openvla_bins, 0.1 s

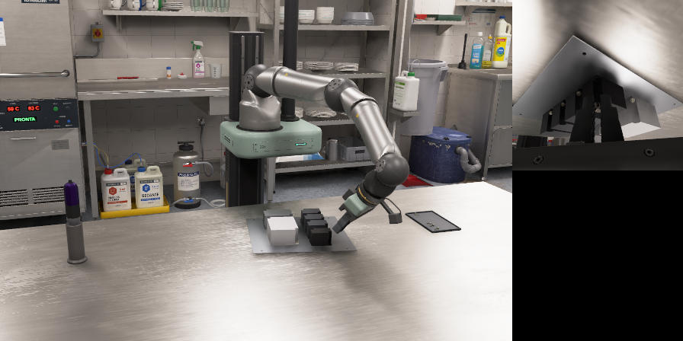R 217 147 1363, -47 67 58, -63 21 -75, 6. Base. Camera 595, 2 -96 -29

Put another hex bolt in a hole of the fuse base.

127 132 129 128 128 128 0 128 128 128
